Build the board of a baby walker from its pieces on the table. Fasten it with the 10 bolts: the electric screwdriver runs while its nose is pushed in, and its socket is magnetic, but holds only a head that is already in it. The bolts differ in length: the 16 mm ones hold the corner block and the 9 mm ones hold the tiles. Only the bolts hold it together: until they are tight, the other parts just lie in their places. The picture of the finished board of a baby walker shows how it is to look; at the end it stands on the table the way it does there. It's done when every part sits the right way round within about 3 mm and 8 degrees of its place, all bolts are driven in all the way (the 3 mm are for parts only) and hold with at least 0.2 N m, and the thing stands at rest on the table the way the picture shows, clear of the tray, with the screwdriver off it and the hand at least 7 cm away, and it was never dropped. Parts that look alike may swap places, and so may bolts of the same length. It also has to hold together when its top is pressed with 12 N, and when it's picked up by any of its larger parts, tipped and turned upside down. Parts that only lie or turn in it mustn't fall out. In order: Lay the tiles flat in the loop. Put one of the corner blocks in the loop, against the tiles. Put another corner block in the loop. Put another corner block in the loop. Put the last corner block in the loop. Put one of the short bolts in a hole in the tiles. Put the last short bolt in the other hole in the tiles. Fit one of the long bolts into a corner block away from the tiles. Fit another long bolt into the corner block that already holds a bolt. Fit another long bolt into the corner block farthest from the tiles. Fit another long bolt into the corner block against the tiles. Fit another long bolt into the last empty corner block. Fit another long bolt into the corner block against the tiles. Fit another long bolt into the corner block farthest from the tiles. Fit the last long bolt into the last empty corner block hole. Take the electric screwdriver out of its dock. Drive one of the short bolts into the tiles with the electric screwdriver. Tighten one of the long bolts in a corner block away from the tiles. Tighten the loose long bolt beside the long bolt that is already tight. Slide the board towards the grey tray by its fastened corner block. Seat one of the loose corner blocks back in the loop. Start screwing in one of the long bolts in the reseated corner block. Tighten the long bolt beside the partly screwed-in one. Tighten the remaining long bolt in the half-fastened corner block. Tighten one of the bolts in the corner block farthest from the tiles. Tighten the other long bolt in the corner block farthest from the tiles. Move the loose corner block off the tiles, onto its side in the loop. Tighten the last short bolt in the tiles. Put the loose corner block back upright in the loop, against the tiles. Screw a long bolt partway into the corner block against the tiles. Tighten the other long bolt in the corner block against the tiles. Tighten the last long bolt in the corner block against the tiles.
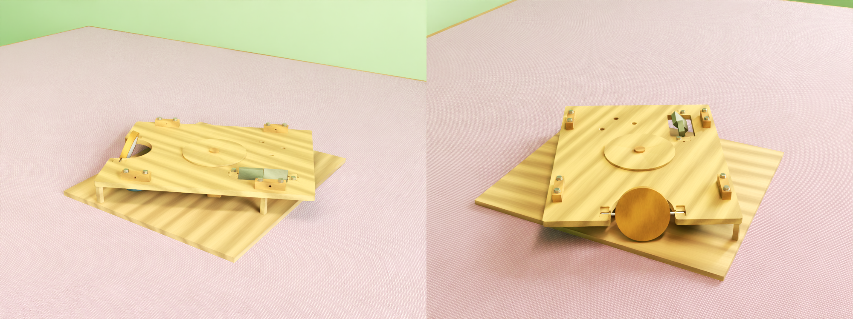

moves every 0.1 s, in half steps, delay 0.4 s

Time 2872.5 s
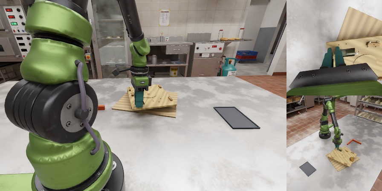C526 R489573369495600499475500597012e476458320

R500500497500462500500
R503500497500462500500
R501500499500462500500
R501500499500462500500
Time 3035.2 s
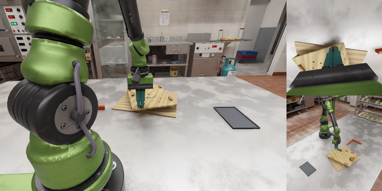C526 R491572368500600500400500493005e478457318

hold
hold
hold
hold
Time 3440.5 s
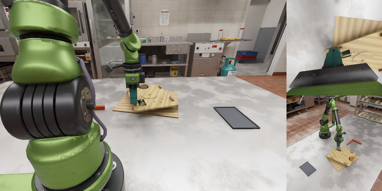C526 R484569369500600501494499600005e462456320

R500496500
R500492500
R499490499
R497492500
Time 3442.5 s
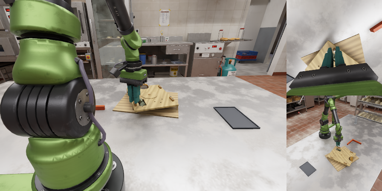C526 R485568368500600500407500538012e466455316

R503500500500424500500
R503502503500424500500
R503502503500424500500
R503500503500424500500
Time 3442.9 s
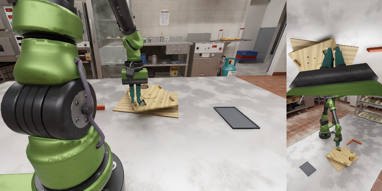C526 R486568368500600500402500482012e468455316

R503500503500422500500
R502500504500422500500
R502498507500424500500
R502498507500424500500
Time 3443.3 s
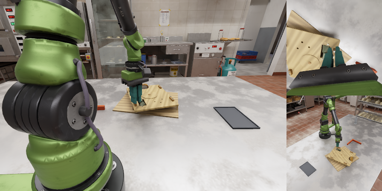C526 R487568368500600500426500432012e470455316

R502500504500422500500
R500500503500428500500
R501500501500444500500
R500502500500462500500
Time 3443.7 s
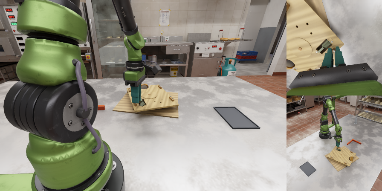C526 R487568369500600500474499403012e473456316

R500502500500482500500
hold
hold
hold
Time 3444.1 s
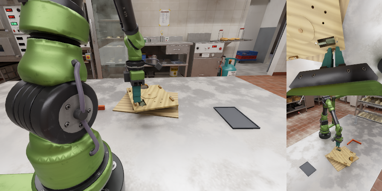C526 R487568370500600499521499402012e474456316

hold
hold
hold
hold
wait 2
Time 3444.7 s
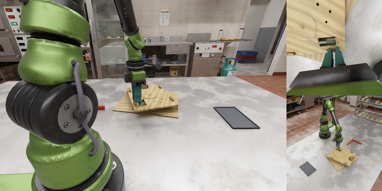C526 R488568370500600499532499405012e475456316

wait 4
R500502500
R500504500
R500504500
R500504500
R501506499
hold
R500504500
hold
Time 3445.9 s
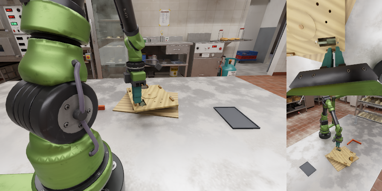C526 R488568370500600499532499405012e475456317

hold
hold
hold
hold
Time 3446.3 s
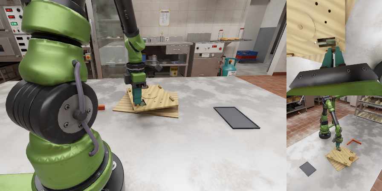C526 R488569370500600499532499405012e475456317

hold
hold
R497500500
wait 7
R500500503
hold
hold
hold
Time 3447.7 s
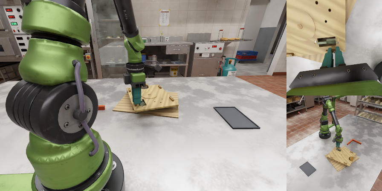C526 R487570370500600499532499405012e475456317

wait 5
R500500497
hold
R500500500
hold
hold
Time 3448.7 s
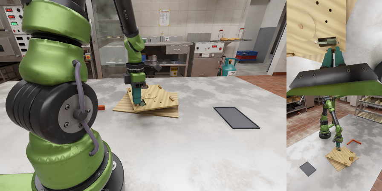C526 R487570370500600499532499405012e475457317

R500500500500500500497
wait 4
R500500500500500500497
hold
hold
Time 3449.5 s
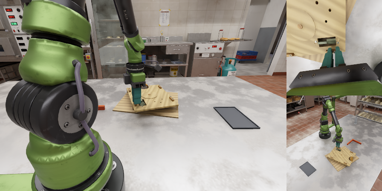C526 R487570370500600499532499405010e475457317

hold
hold
hold
hold
hold
hold
R500500500500500500504
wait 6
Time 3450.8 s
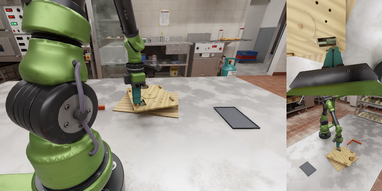C526 R487570370500600499532499405006e475457317

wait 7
R501500501
R501498501
hold
hold
hold
hold
hold
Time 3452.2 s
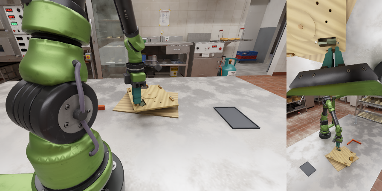C526 R487569370500600499532499405010e475457317

hold
hold
R499500499
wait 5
R501502499
hold
hold
R501500501
hold
hold
hold
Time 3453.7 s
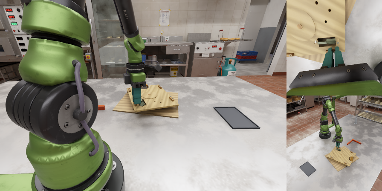C526 R487570370500600499532499405010e475456317

hold
hold
R499500501
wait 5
R500500500500500500497
hold
R500500500500500500507
hold
R500500500500500500497
hold
hold
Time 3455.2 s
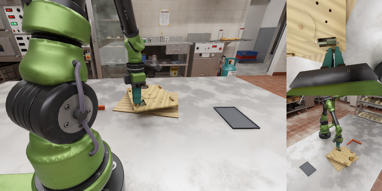C526 R487570370500600499532499405010e475457317

R500500500500500500507
hold
R500500500500500500507
hold
hold
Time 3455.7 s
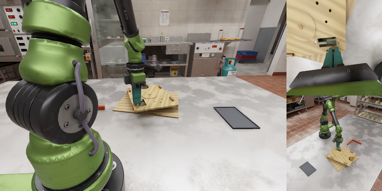C526 R487570370500600499532499405006e475457317

hold
hold
hold
hold
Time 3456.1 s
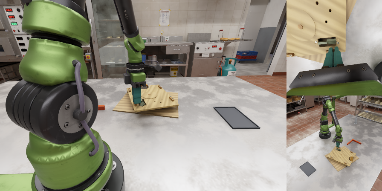C526 R487570370500600499532499405006e475457317

hold
hold
R500500500500500500514
R500500500500500500504
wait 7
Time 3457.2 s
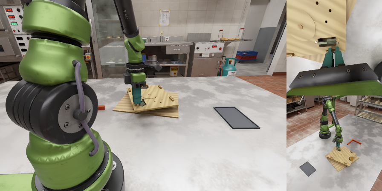C526 R487570370500600499532499405010e475457317

hold
hold
hold
hold
hold
R499498499
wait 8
R501500501
hold
hold
hold
hold
hold
hold
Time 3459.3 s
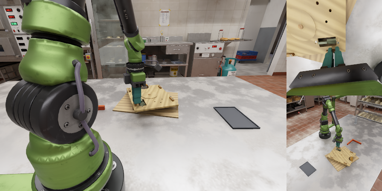C526 R487569370500600499532499405010e475457317

R499502499
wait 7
R499498501
hold
hold
hold
hold
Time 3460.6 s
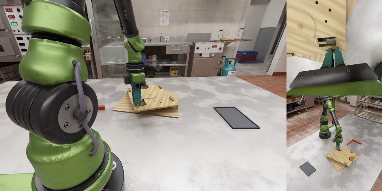C526 R487570370500600499532499405010e475457317

hold
hold
R503502500
hold
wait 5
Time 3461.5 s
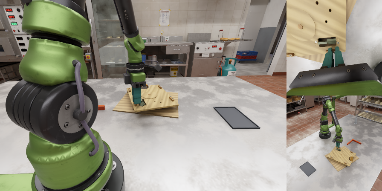C526 R487570370500600499532499405010e475457317

R500500500500500500497
hold
R500500500500500500507
hold
hold
R500500500500500500497
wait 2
R500500500500500500507
hold
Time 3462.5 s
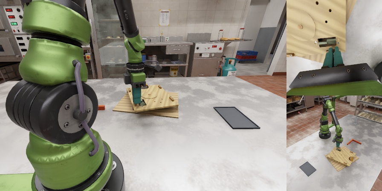C526 R487570370500600499532499405007e475457317

R500500500500500500507
hold
hold
hold
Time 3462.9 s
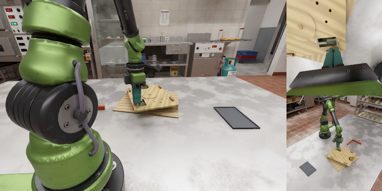C526 R487570370500600499532499405006e475457317

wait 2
R500502500500504500500
R500502497500516500500
R500502497501530499500
R500502497501546499500
R497502497500558500500
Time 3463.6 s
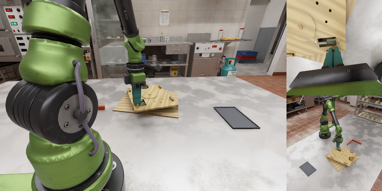C526 R487570370500600499532499405006e475457317

R497502497499562501500
R497502497500562500500
R497502497500562500500
R497502497500562500500
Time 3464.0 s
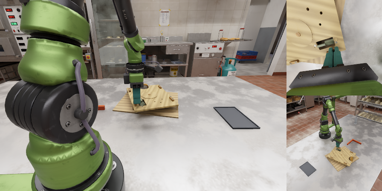C526 R487570370500600500506500400006e474456317

R496502499501562501500
R496502499501562501500
R496502499500562503500
R496502499499562501500
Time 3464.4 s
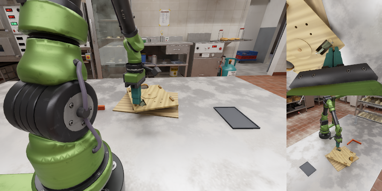C526 R487570369501600500462500408006e472456317

R496502499500562500500
R496502499500562500500
R496502499501562501500
R496502499501562501500
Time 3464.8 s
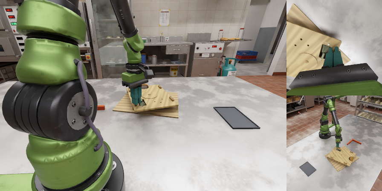C526 R487570368500600500425500434006e471456317

R497502500500562500500
R496502502500562500500
R496502502500560500500
R499502501500560500500
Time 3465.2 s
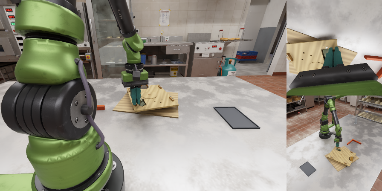C526 R486570368500600500404500474006e469456318

R497502503500562500500
R497502503501562499500
R499502501501562499500
R499502501501562501500
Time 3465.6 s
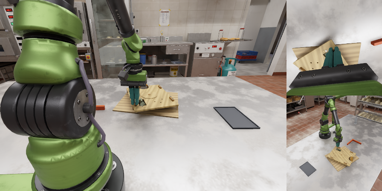C526 R486570368500600499402501518006e467456318

R499502501500562500500
R500502503500560500500
R500502503501560499500
R500502503501562499500
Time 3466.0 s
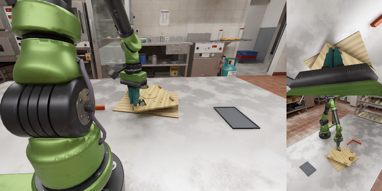C526 R485570368500600500420501560006e465456319

R500502503500562500500
R502502504500556500500
R502502504500544500500
R501502501501530499500
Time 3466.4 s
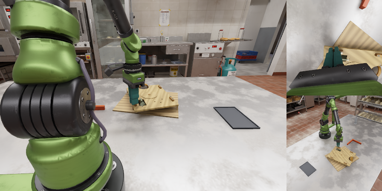C526 R485570369500600500454500589006e463456319

R501502501501516499500
hold
hold
hold
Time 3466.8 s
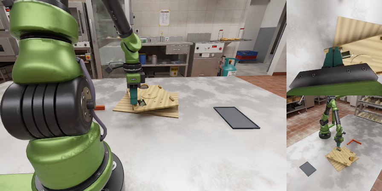C526 R484570369500600500489500599006e461457320

hold
R503502500499498499514
R503502500499498499505
hold
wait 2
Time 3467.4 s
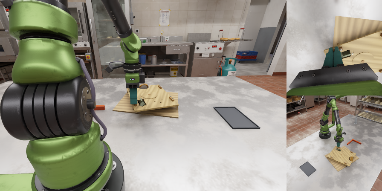C526 R484570370500600500494500600006e461457320

hold
R500498500
R499494499500500500500
R499490499500502500500
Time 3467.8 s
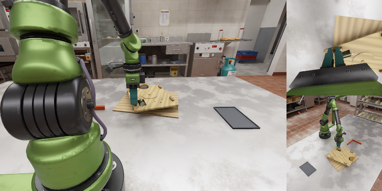C526 R485570370501600499494501600011e461457321

R500490500
R500492500
hold
R499500499501494501500
R499500499500480500500
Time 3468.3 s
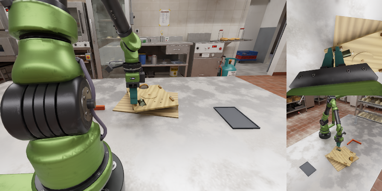C526 R485569369501600499494501600011e461457320

R500500500500460500500
R501500499500440500500
R501500499500428500500
R501500499500424500500
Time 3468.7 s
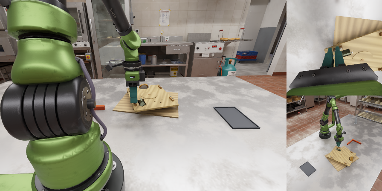C526 R485568369500600500493500600011e461456319

R503500497500424500500
R504500496499424501500
R506500497499424501500
R504498498500424500500
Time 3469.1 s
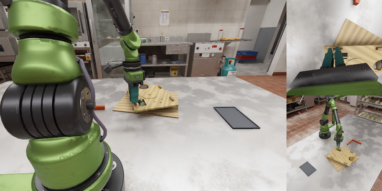C526 R485568369500600500455500589011e463456318

R503498500500422500500
R504500498500422500500
R504500498500424500500
R503500500500424500500
